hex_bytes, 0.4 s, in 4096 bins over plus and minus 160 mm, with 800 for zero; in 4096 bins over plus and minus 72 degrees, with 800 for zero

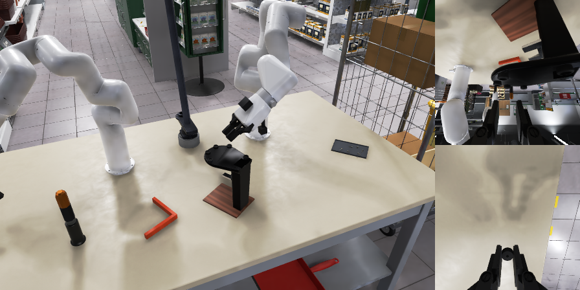R -798 789 817, 6 100 2, -93 6 -36, 17. L 33 593 972, -73 62 -28, 36 0 -93, 27. Camera 856, -1 55 83, 100 3 0

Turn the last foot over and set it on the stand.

91A46463B9307FD800DB761B95C6428015207FBB30
